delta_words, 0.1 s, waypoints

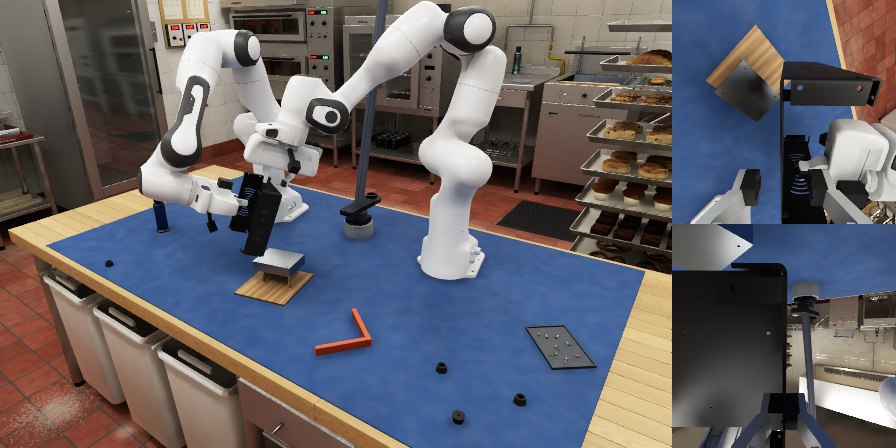R -285 499 1308, 86 37 36, -38 0 92, 1. L -173 415 1235, -34 93 -14, -86 -36 -37, 36. Camera 717, -1 40 91, 100 3 0

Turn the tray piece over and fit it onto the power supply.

R up 2 near 1 tipnear 1 close 1 L left 5 down 20 tipleft 1
